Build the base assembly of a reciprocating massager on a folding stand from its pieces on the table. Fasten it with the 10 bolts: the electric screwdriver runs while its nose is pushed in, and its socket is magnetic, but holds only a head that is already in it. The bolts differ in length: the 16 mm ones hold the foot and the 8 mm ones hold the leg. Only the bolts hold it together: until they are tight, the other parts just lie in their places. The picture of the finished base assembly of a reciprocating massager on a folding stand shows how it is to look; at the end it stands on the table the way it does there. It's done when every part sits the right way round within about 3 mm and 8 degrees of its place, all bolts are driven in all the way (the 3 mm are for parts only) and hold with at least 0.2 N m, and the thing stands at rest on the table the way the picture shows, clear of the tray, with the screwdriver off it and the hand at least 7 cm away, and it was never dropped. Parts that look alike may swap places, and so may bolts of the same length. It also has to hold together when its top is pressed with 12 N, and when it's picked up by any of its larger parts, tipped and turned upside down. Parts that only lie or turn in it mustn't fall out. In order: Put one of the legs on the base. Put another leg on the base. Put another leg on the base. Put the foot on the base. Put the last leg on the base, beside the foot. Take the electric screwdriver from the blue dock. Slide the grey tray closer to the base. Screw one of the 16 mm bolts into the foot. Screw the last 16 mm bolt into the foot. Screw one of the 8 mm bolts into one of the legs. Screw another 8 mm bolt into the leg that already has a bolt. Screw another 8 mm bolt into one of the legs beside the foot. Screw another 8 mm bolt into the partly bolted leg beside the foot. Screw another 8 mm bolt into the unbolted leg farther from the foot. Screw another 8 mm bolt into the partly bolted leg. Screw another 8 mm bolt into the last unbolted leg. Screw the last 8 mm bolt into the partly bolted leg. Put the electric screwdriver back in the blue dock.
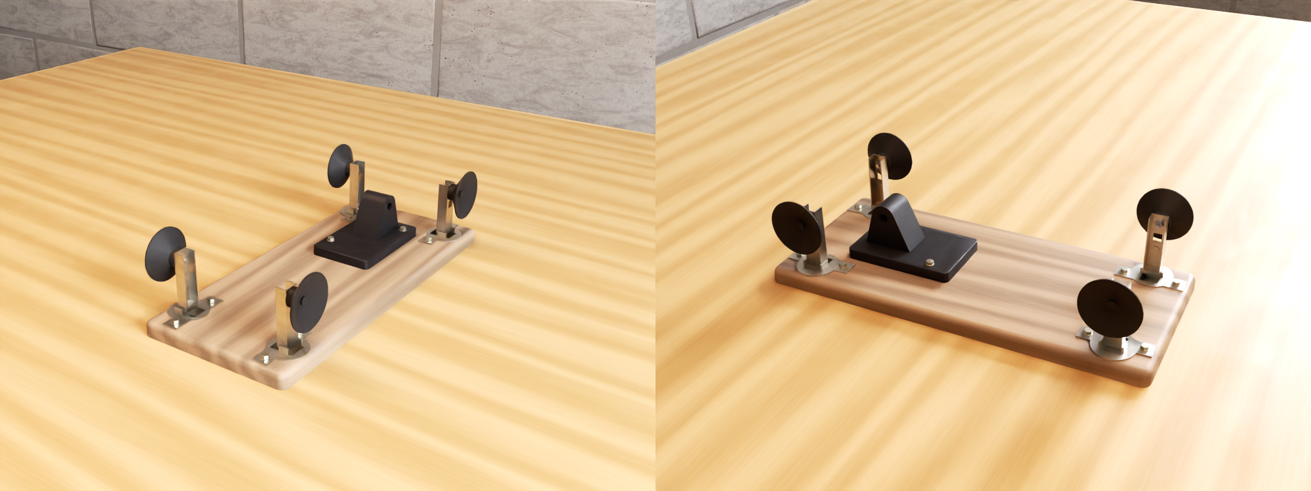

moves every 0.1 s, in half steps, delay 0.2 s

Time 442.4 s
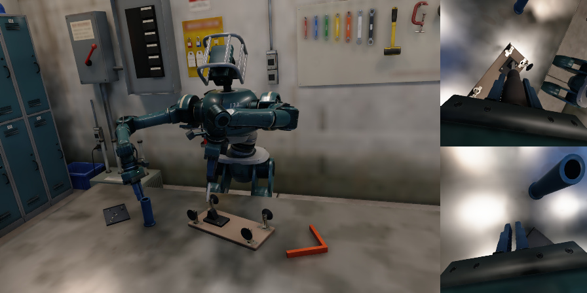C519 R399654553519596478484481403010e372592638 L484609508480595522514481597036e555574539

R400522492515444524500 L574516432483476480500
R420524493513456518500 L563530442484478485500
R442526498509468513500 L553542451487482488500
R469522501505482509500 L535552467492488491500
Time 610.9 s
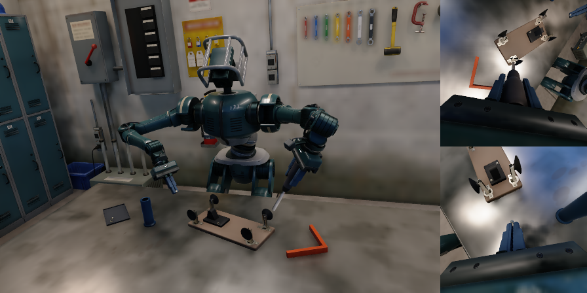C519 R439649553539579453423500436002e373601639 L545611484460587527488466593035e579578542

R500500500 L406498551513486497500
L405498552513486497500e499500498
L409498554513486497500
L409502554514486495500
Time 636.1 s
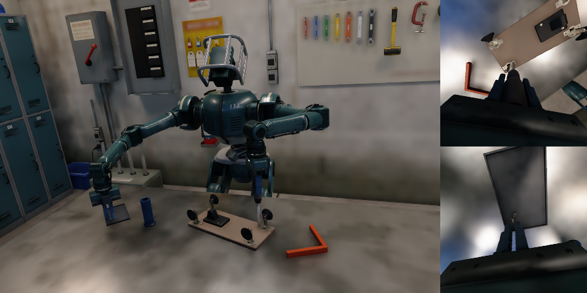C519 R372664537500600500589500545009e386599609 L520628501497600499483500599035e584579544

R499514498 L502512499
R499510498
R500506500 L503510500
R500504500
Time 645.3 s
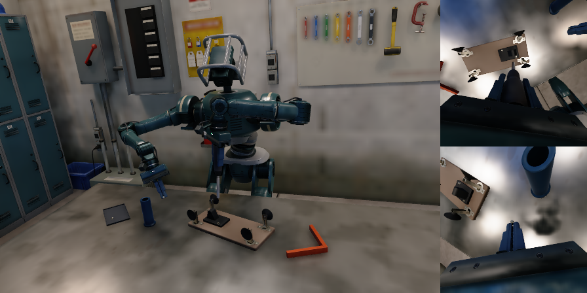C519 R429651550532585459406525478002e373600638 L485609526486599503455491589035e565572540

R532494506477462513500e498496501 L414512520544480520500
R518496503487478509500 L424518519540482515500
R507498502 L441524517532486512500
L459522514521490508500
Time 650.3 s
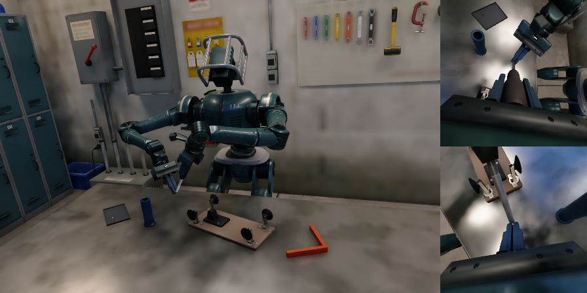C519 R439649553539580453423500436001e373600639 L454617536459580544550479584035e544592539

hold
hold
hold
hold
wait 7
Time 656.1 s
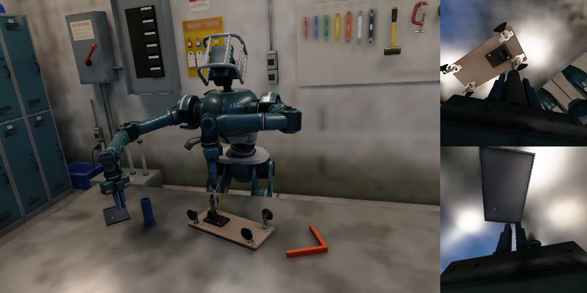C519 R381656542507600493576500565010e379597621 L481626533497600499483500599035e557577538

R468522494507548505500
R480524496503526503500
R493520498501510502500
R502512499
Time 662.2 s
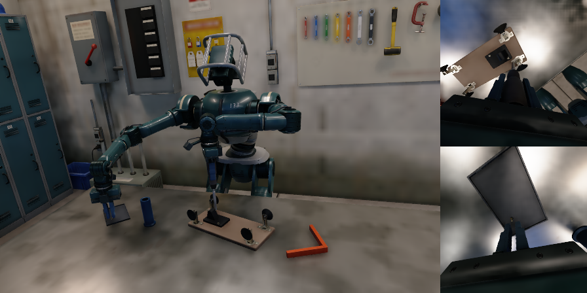C519 R372664539500600500599500515010e385600612 L480626533497600499483500599035e556578538

R500512500 L498504501
R500510500
L501502502
L501502502
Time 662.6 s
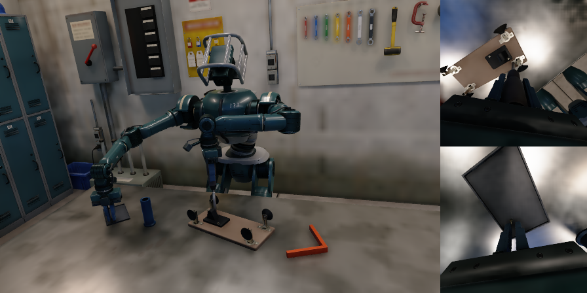C519 R372666539500600500599499515010e385601612 L480627532497600499483500599035e556578538

L500504500
hold
hold
R500502500500500500490
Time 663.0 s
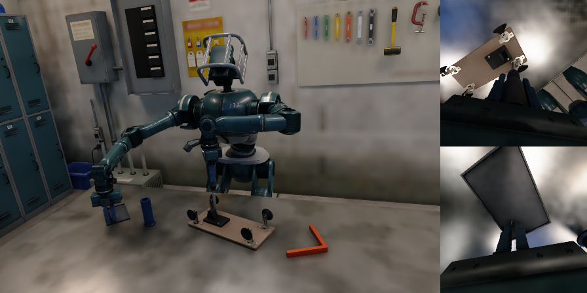C519 R372667539500600500599500515010e385601612 L480628532497600499483500599035e556578538

hold
hold
hold
hold
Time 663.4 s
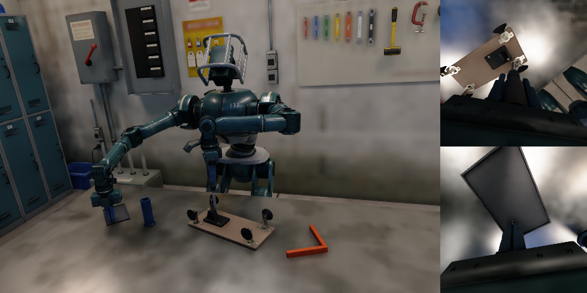C519 R372667539500600500599500515002e385601611 L480628532497600499483500599035e556579538

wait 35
R501500502
R501494502 L500502500
R501486502500498500500 L501506502
R508474501497486500500 L503510500
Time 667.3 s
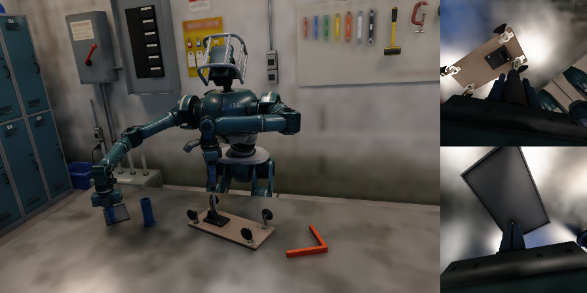C519 R372667539500600500599500516002e385601612 L480628532497600499483500599035e556579538

R520468501495470497500e483480517 L503512500
R534476505493450495500 L500512500
R545486509490432495500 L500512500
R550490509488422495500
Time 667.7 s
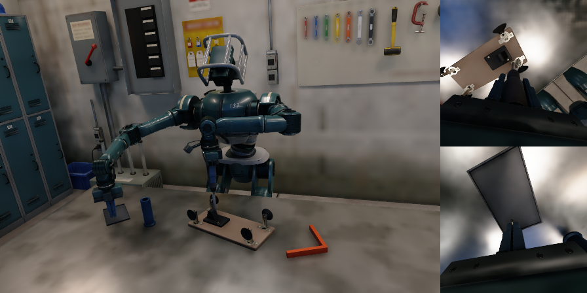C519 R375662540502600498595499532002e383598614 L480629533497600499483501599035e557579538

R553490509485418495500
R553492509482418497500 L502510499502500499500
R550492509482420500500
R550492509480420502500
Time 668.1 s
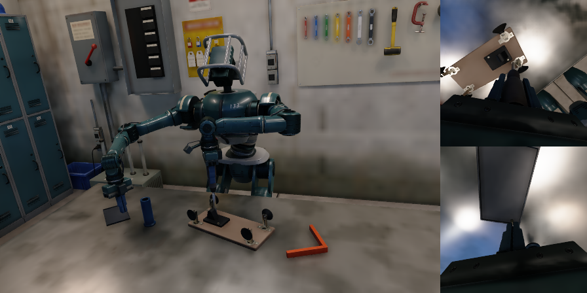C519 R386659542508599490560503580002e379598621 L480629533497600499483501599035e556580538

R550494512479418503500
R549492510478420506500
R552490510477420507500 L501510502
R553492509475422508500
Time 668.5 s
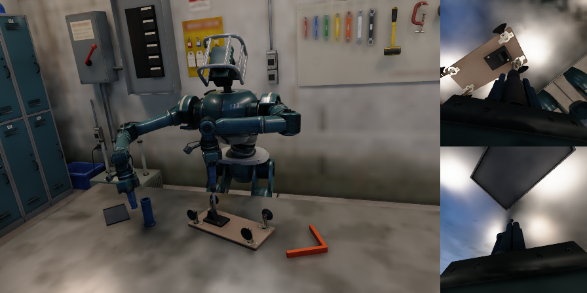C519 R397658544515597481503518598002e376599627 L480629532497600499483500599035e556580538

R555492511472422511500 L500510500
R553492509471422512500e493498519 L500512500
R552494510471424512500
R552492510469424514500
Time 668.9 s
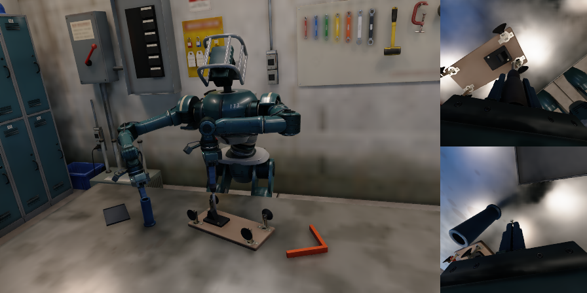C519 R409655546521594473446534577002e375599632 L480629532497600499483500598035e556580538

R552490510466426516500
R552490510466426519500
R552488510465426520500 L500512500
R552490510465428520500
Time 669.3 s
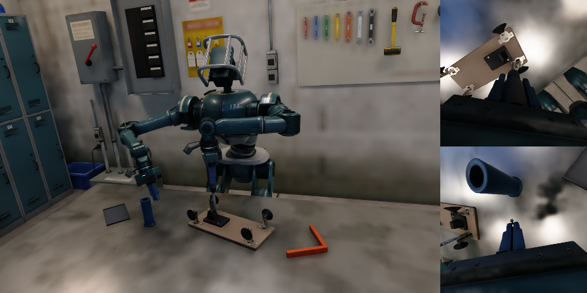C519 R421653548528589465411538525002e374600636 L480629532497600499483500598035e556580538

R549490510463430522500e498496507
R546490510463434525500
R545492511464440523500 L501510502
R538496510472452517500
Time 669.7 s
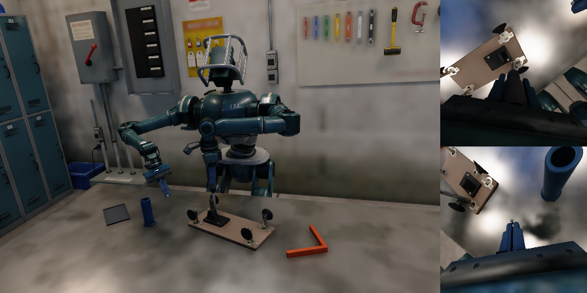C519 R432650551535584458408520465002e373600638 L480630532498600499483500598035e556580538

R524496506481468512500
R511498501490484506500
R503500500
hold
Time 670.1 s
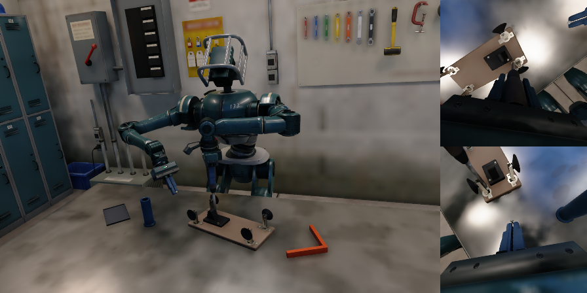C519 R439649553539580453423500436002e373600639 L480630532497600499482500598035e556580538

hold
L501512502
hold
hold
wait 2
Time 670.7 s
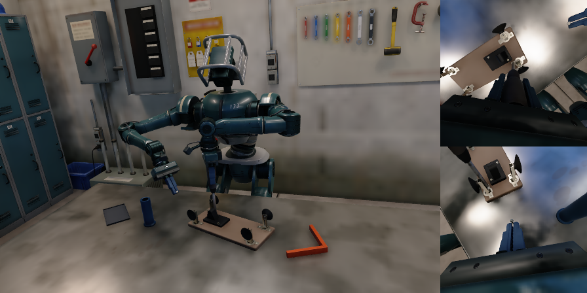C519 R439649553539579453423500436002e373600639 L480630533497600499483501598035e556580538

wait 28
L503506497504500502500
L509500492507500505500
L515498484514500509500
L523500475522500516500
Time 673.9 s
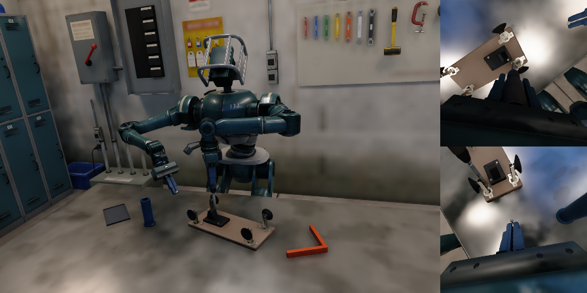C519 R439649553539579453423500436002e373601639 L480629532496600500483499598035e558581538

L526502469524500519500
L529504469526500520500
L529506469526500520500
L527510471524500521500
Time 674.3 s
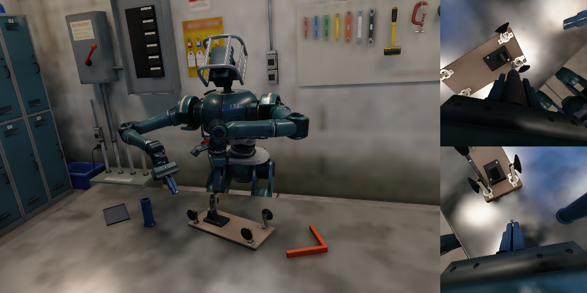C519 R439649552539579453423500436002e373601639 L484629527485598514484483597035e565585538

L521508476520500517500
L512506484513500512500
L508500491508500506500
L508488493
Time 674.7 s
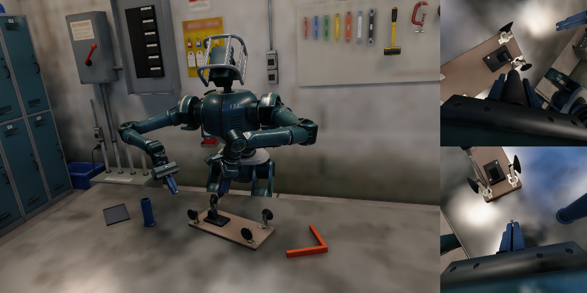C519 R439649552539579453423500436002e373600639 L490632521470590532488463592035e572591540

L506472492
L508456491
L509444489
L512436487
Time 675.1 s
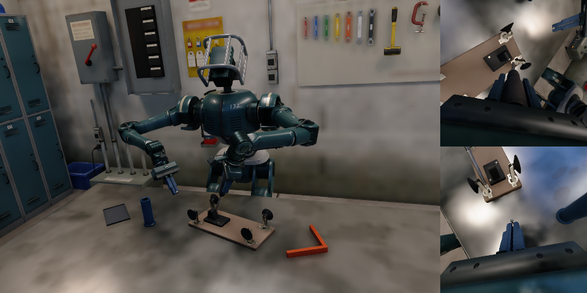C519 R439649552539579453423500436002e373600639 L491629519467588535489460591035e573591540

L508436488
L499438490503496500500
L479450503507490499500
L450468522512480495500e468478497
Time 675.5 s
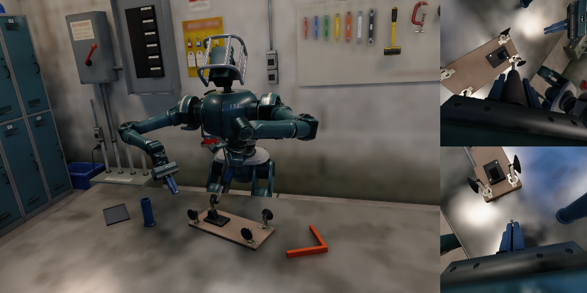C519 R439649552539579453423500436002e373600639 L494616516468588535489460591035e572585539

R500500500 L430486535517472493500
Re500494497 L418500543522468491500
L411508547523466490500
L408510546523464490500
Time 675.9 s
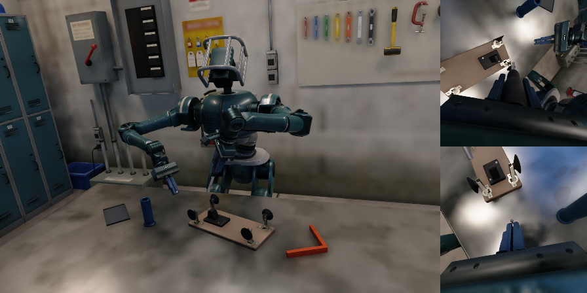C519 R439649552539579453423500436002e373601639 L484609520465586538475453584035e565581539

L414512544520468490500
L428516539517474493500
L451516529512482495500
L475514517
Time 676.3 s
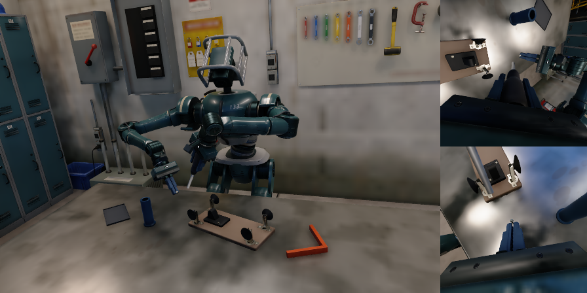C519 R439649552539579453423500436002e373600638 L462612531461581543449442564035e550582538

L491510508501498502500
hold
L500500500
L500498500
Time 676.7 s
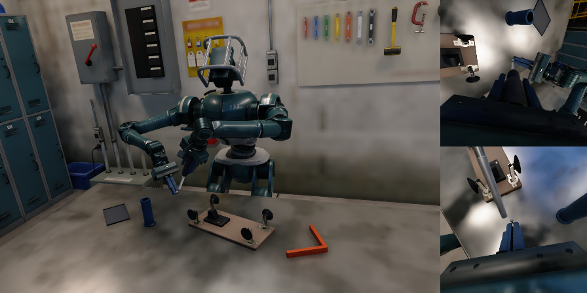C519 R439649552539579453423500436002e373600638 L457615535460580544445440558035e548584538

hold
hold
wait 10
L499500498
L495504497
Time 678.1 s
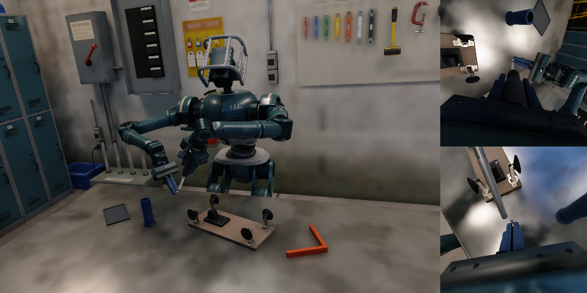C519 R439649552539579453423500436002e373600638 L457615535459580544445440558035e548584538

L492508494
L492508497
L492508499
R500498500 L496506501
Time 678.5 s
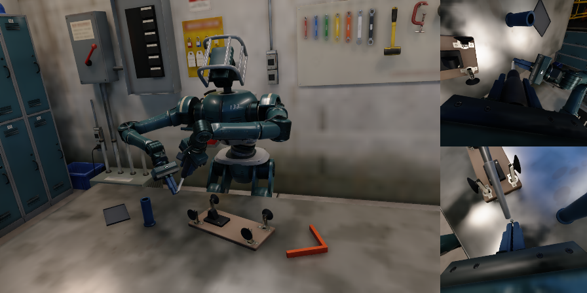C519 R439649552539579453423500436002e373600638 L456616534459580544445440558035e547584538

L498502501
L500500500
L498500501
hold
L500500503
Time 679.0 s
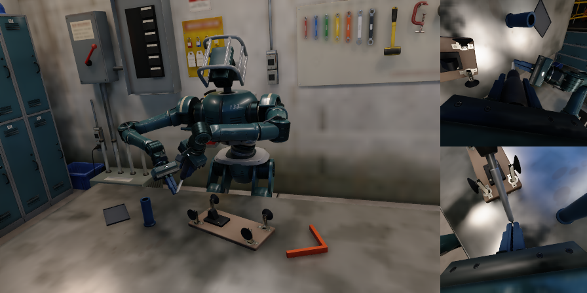C519 R439649552539579453423500436002e373600638 L455618534459580544445440558035e546585538

hold
L498500501498506501500
L498500501489522512500
L500500503480542523500
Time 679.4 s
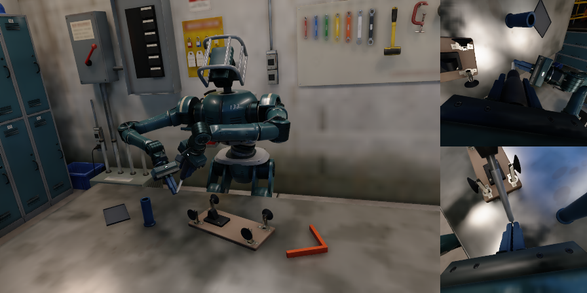C519 R439649552539580454423500436002e373600638 L455618534459580544445440558035e546585538

L500500503469562535500
L500500506462576541500
L501498504460580543500
L503498503462576541500
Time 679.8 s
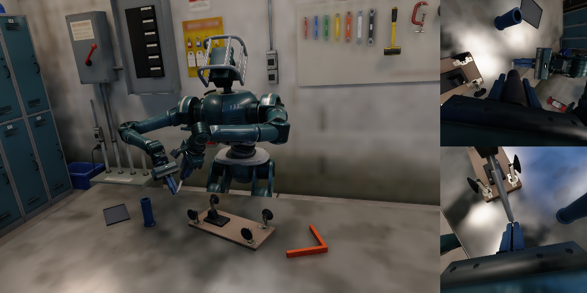C519 R439649552539580454423500436002e373600638 L454618534459580544476444579035e546587538

L503500503468566536500
L501498502476548527500
L501498502488526513500
hold
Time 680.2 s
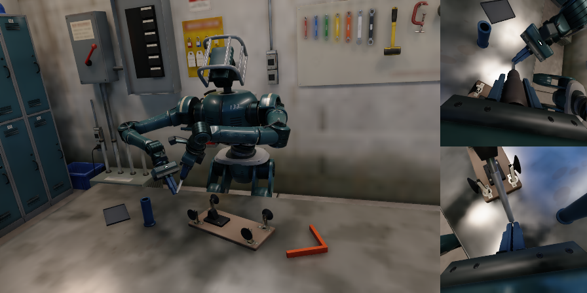C519 R439649552539579453423500436002e373600638 L454618535459580544538471588035e545591538

hold
hold
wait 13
R500502500500500500514
R500502500500500500508
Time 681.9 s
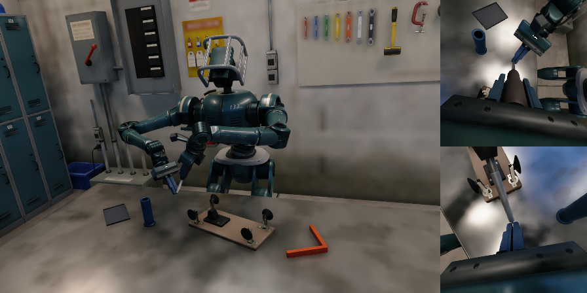C519 R439649552539579453423500436002e373600638 L454618535459580544549479584035e545591538

hold
hold
hold
hold
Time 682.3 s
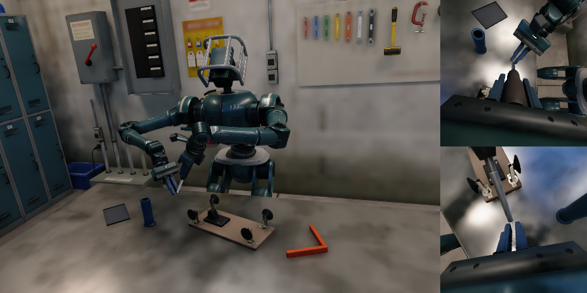C519 R439649552539579453423500436009e373600638 L454618535459580544550479584035e545591538

R497496503 L502496499499498498500
R492492507501500502500 L506492498497498497500
R484484512505500506531 L516488500496492490500
R472472519512500511500 L525484502493482480500
R460462524520500517500 L532486503486472469500
R451456529528500523500 L536494508481464461500
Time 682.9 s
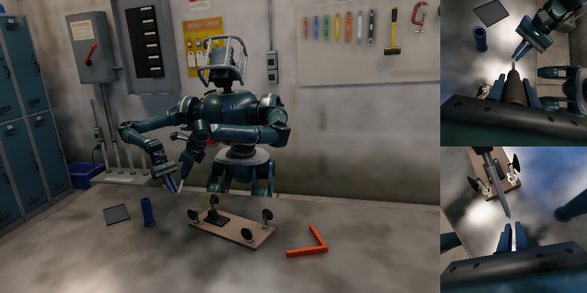C519 R437648554537581455423500436011e372599639 L456616535461582541546478586035e546589538

R447452528532500528500 L538498510480458459500
R445448525535500528500 L538498510477454462500
R447446525535500528500 L536504508475458466500
R450448525534500529500 L533514511478464472500
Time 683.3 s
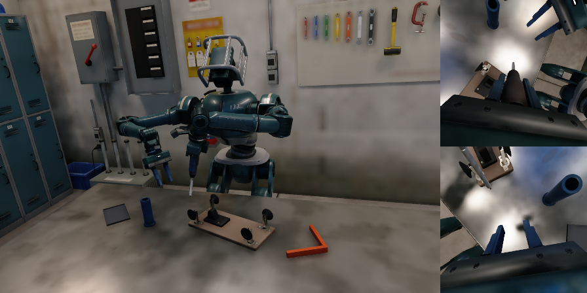C519 R427638559523593471423499436040e372592638 L464615537478595522516482597035e548579538

R458456521528500523500 L526526512483472480500
R469470514520500517500 L517540507491484489500
R483484507512500511500 L508542503496494495500e503508497
L506530500
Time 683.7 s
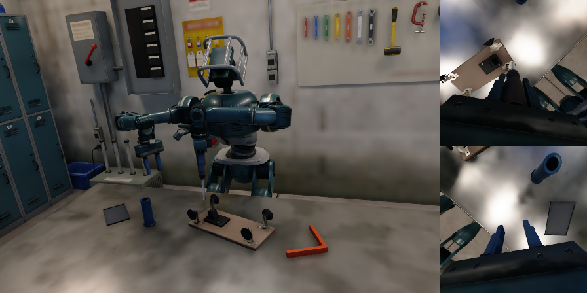C519 R417627565504600494423500436040e374585631 L471618539495600501486498599035e548573539

R498500501 L503514500
hold
hold
L500498500
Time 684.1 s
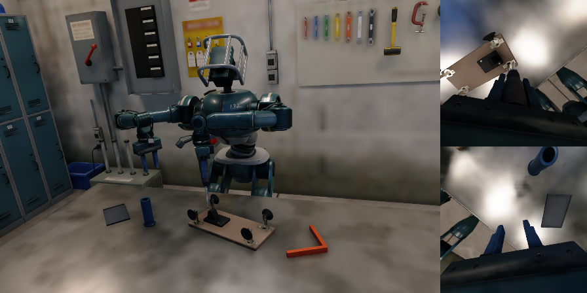C519 R414625566500600500424500436040e375583629 L472625539497600499483500599035e549575539

hold
hold
hold
hold
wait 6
